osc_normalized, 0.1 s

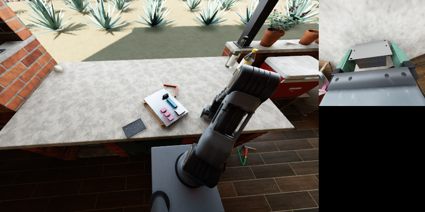R 383 -232 24, 0 0 -100, -51 -86 0, 88. Base. Head -4 54. Camera 13 161 716, 59 -4 -81, -7 -100 0

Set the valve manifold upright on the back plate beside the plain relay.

[0.001, 0.000, -0.017, 0.000, 0.000, 0.000, -0.88, 0.000, 0.000, 0.000, 0.000, 0.000]
